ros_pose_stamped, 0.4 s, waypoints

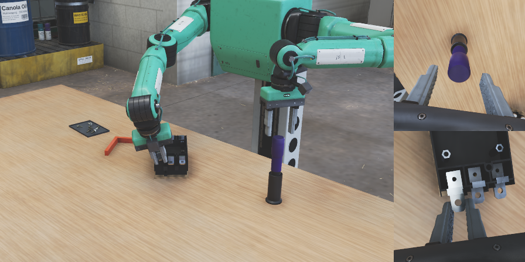R 645 92 838, -40 -11 -91, -70 68 23, 17. L 499 418 983, 0 0 -100, 87 -50 0, 58. Camera 1588 1117 1479, -68 -63 -37, -68 73 1
right_pose: {position: {x: 0.6448, y: 0.0920, z: 0.8380}, orientation: {x: 0.399, y: -0.892, z: -0.035, w: 0.211}}
right_gripper: {position: 0.0169}
left_pose: {position: {x: 0.4992, y: 0.4182, z: 0.9827}, orientation: {x: 0.866, y: 0.500, z: 0.000, w: 0.000}}
left_gripper: {position: 0.0580}

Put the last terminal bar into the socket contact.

right_pose: {position: {x: 0.6471, y: 0.0893, z: 0.8347}, orientation: {x: 0.393, y: -0.899, z: 0.012, w: 0.193}}
right_gripper: {position: 0.0000}
left_pose: {position: {x: 0.4992, y: 0.4174, z: 0.9830}, orientation: {x: 0.866, y: 0.500, z: 0.000, w: 0.000}}
